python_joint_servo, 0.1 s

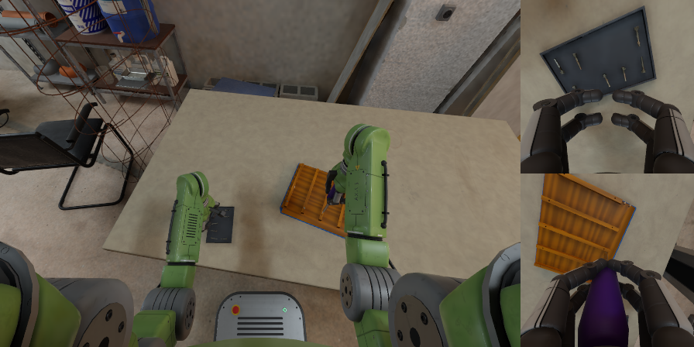R joints 7 -35 90 58 120 148 -67, 435 -242 959, -1 0 -100, -100 1 1, 0, tips 20 -7 144, 18 7 145, -18 12 145, -18 -18 146. L joints 0 -18 35 83 135 124 114, 424 204 789, 1 3 -100, -92 39 0, 11, tips 18 14 130, 18 -14 130, -18 -14 130, -18 14 130. Torso joints 746. Base. Head 0 56. Camera 104 0 1581, 56 0 -83, 0 -100 0
right.servo_j([0.125, -0.613, 1.563, 1.016, 2.089, 2.584, -1.167])
right.gripper.move(0.000)
right.move_thumb(0.020, -0.007, 0.144)
right.move_index(0.018, 0.007, 0.145)
right.move_middle(-0.018, 0.012, 0.145)
right.move_ring(-0.018, -0.018, 0.146)
left.servo_j([-0.004, -0.310, 0.611, 1.447, 2.360, 2.158, 1.990])
left.gripper.move(0.011)
left.move_thumb(0.018, 0.014, 0.130)
left.move_index(0.018, -0.014, 0.130)
left.move_middle(-0.018, -0.014, 0.130)
left.move_ring(-0.018, 0.014, 0.130)
torso.move(0.746)
base.move(0.000, 0.000, 0.000)
head.move(0.000, 0.977)

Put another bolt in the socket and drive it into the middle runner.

right.servo_j([0.125, -0.614, 1.567, 1.014, 2.087, 2.586, -1.168])
right.move_thumb(0.018, 0.004, 0.137)
right.move_index(0.018, -0.015, 0.132)
right.move_middle(-0.018, -0.012, 0.132)
right.move_ring(-0.018, 0.010, 0.133)
left.servo_j([-0.005, -0.310, 0.609, 1.448, 2.363, 2.153, 1.990])
